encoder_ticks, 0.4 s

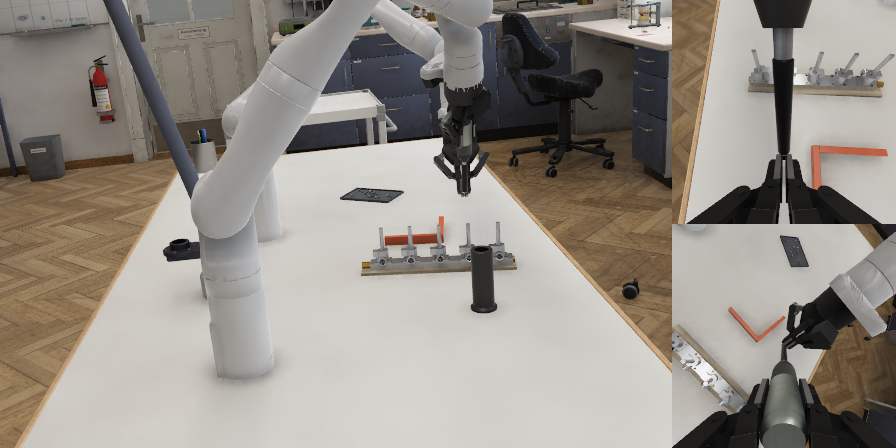R joints 4 37 -44 82 4 47 91, 515 68 264, 7 51 -86, 76 54 37, 32. L joints -35 57 -60 95 20 48 75, 529 181 120, -6 -53 -85, -99 12 -1, 3. Camera 217 -1520 623, 1 95 -31, 99 -4 -10
2089,2465,1546,2982,2092,2585,3087,32,1653,2696,1360,3126,2276,2600,2904,3

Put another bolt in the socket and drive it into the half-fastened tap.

2086,2467,1545,2984,2091,2582,3091,22,1653,2696,1359,3126,2276,2599,2904,0
